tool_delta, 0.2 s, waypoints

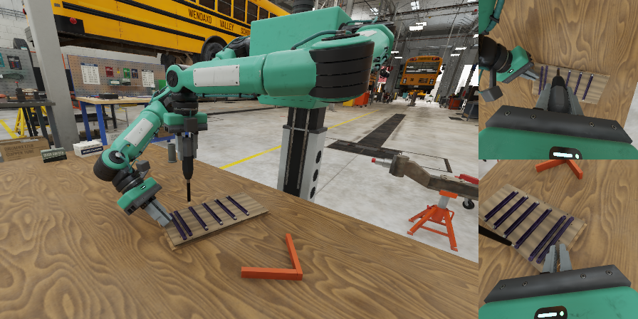R -193 365 511, 69 70 -15, -21 0 -98, 7. L -145 200 598, 0 100 -1, 83 1 56, 30. Base. Camera 1155, 1 33 94, 100 -4 0

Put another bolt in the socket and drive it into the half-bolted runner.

R500499501500500500501 L500501503500500500490 B500500500
